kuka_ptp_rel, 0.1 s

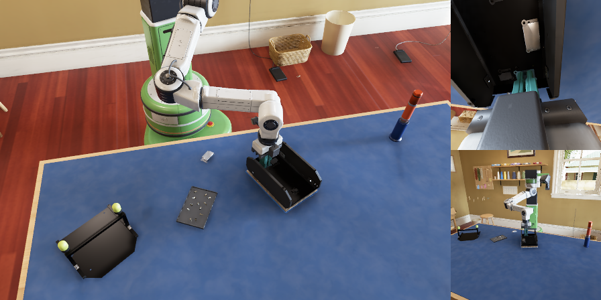R joints 51 72 -98 105 71 -88 50, 847 -31 814, 0 0 -100, 12 -99 0, 7. Torso joints 381. Base. Camera 1489 -558 1819, -57 33 -75, 49 87 0

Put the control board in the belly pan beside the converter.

PTP_REL {A1 0.00, A2 -0.05, A3 -0.05, A4 -0.02, A5 -0.06, A6 0.03, A7 0.00}
GRIP(0.4)
